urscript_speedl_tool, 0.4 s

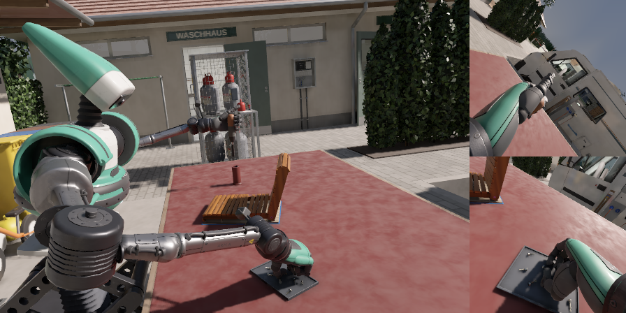R 87 478 719, -12 95 29, 86 -5 52, 0, tips 17 36 106, 19 58 108, 7 43 74, -10 40 66, -21 39 60. L 10 165 1449, 79 -1 -61, -61 0 -79, 0, tips 67 -95 79, 22 -52 84, 5 -50 84, -12 -47 82, -30 -55 81. Base. Camera 481, -2 22 97, 100 9 0

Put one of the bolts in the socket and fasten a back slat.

speedl(in_tool([-0.003, 0.001, 0.010, 0.00, 0.00, 0.00]), a=5) # right
rq_move(255) # right
set_thumb([0.000, 0.000, 0.000]) # right
set_index([0.000, 0.000, 0.000]) # right
set_middle([0.000, 0.000, 0.000]) # right
set_ring([0.000, 0.000, 0.000]) # right
set_little([0.000, 0.000, 0.000]) # right
speedl(in_tool([0.000, 0.000, 0.000, 0.00, 0.00, 0.00]), a=5) # left
rq_move(254) # left
set_thumb([0.000, 0.000, 0.000]) # left
set_index([0.000, 0.000, 0.000]) # left
set_middle([0.000, 0.000, 0.000]) # left
set_ring([0.000, 0.000, 0.000]) # left
set_little([0.000, 0.000, 0.000]) # left
set_base([0.000, 0.000, 0.000])
